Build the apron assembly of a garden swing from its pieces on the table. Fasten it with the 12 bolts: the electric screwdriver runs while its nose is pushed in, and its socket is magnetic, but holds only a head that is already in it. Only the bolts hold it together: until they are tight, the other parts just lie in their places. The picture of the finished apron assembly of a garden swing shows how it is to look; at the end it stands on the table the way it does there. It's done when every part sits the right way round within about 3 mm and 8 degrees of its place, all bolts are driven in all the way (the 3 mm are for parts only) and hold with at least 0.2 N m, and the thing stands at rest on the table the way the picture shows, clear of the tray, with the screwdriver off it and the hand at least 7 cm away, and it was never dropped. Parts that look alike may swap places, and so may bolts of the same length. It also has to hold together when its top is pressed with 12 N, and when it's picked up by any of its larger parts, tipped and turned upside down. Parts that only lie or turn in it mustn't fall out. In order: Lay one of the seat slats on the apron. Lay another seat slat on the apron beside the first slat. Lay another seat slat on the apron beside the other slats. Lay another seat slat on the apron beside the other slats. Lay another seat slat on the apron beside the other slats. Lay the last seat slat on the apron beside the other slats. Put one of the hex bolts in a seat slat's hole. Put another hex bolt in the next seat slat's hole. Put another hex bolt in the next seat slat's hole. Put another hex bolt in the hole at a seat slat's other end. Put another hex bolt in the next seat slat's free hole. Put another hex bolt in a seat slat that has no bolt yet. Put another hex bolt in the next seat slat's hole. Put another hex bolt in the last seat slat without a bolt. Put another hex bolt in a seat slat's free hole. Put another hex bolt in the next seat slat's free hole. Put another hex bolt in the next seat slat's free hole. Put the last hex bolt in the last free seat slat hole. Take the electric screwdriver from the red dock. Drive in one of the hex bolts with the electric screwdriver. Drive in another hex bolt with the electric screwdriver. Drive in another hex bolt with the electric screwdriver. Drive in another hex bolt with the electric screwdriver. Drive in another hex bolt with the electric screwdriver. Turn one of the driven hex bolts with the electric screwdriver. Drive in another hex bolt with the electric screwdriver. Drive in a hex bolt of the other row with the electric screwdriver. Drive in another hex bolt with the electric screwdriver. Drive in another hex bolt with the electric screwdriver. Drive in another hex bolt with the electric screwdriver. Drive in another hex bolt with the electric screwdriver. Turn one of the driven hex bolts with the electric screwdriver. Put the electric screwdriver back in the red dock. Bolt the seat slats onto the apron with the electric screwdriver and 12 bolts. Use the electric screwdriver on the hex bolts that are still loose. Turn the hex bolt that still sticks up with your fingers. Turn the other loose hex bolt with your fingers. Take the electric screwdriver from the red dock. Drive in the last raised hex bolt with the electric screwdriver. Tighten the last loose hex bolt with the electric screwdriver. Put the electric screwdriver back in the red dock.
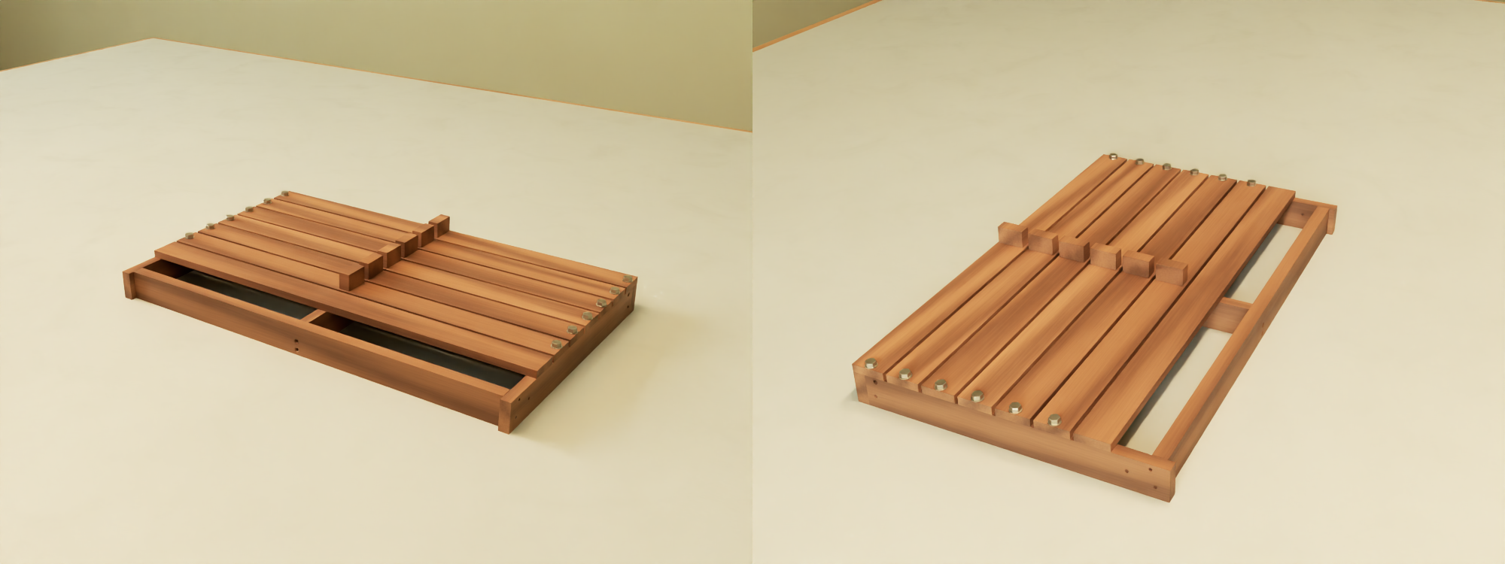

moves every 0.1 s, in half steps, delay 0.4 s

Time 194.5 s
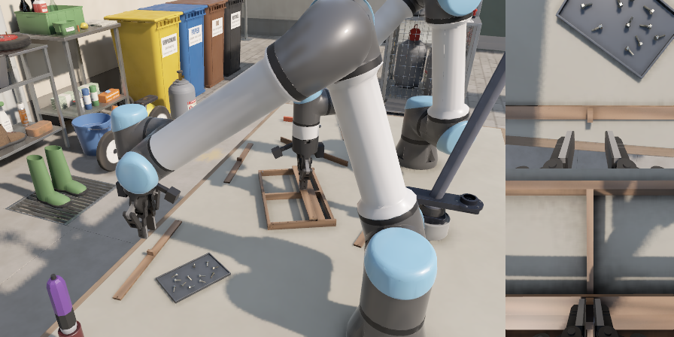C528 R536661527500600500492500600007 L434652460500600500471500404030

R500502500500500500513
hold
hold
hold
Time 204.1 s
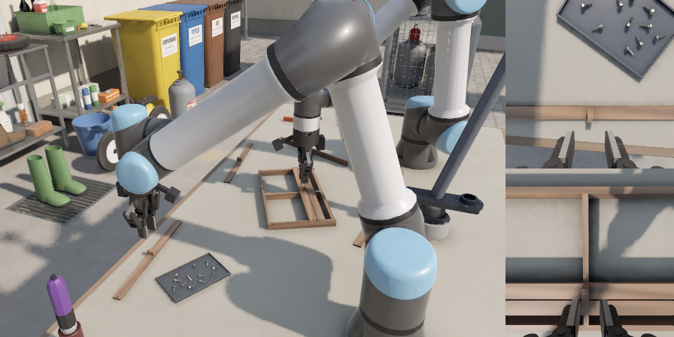C528 R537652532499600500492500600020 L434652460500600500471500404030

R535482597
R533482598502502499510
R535486597504504498500
R539488597504504498500
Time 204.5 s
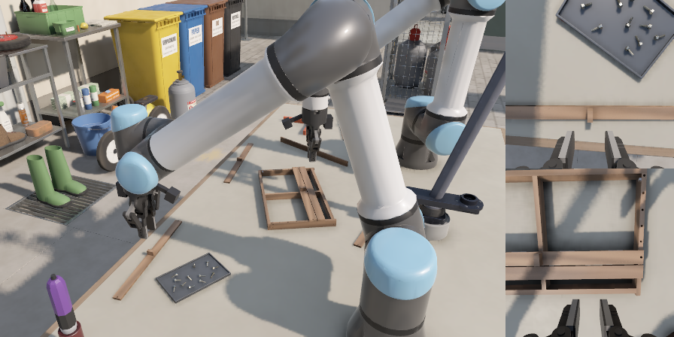C528 R546646552499600499494501600020 L434652460500600500471500404030

R539490597502504499500
R539490600
R541492600503504496500
R540492601
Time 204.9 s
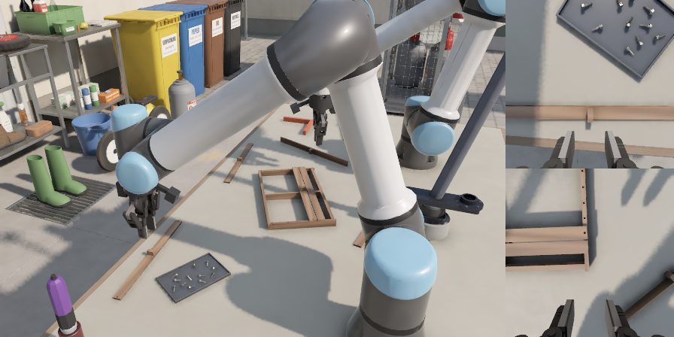C528 R553642573499600499497501600030 L434652460500600500471500404030

R537496601504504498500
R538496602
R539498604502504499500
R539500604
